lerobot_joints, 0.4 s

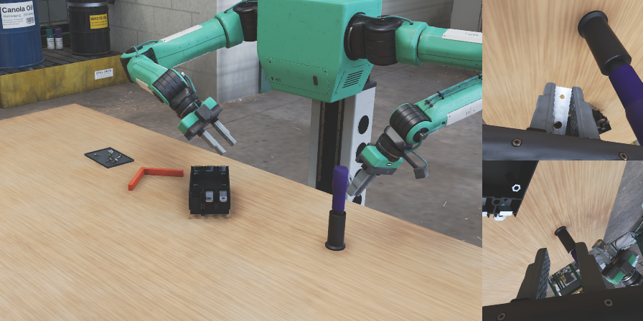R joints 72 23 -79 92 -70 61 -21, 540 93 941, -27 70 -66, -92 2 40, 30. L joints 73 96 -94 122 104 -48 98, 423 410 879, 25 -46 -85, 95 -5 30, 17. Torso joints 611. Camera 1588 1117 1479, -68 -63 -37, -68 73 1
{"right_j1.pos": 71.8, "right_j2.pos": 22.7, "right_j3.pos": -78.7, "right_j4.pos": 91.8, "right_j5.pos": -69.9, "right_j6.pos": 60.8, "right_j7.pos": -20.7, "right_grip.pos": 27, "left_j1.pos": 73.4, "left_j2.pos": 95.9, "left_j3.pos": -93.7, "left_j4.pos": 122.2, "left_j5.pos": 103.9, "left_j6.pos": -47.6, "left_j7.pos": 98.2, "left_grip.pos": 15, "t1.pos": 610.9}

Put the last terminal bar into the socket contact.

{"right_j1.pos": 62.6, "right_j2.pos": 27.0, "right_j3.pos": -70.8, "right_j4.pos": 96.7, "right_j5.pos": -63.5, "right_j6.pos": 56.8, "right_j7.pos": -36.6, "right_grip.pos": 27, "left_j1.pos": 71.2, "left_j2.pos": 90.5, "left_j3.pos": -93.1, "left_j4.pos": 126.7, "left_j5.pos": 111.2, "left_j6.pos": -39.4, "left_j7.pos": 110.2, "left_grip.pos": 0, "t1.pos": 610.9}
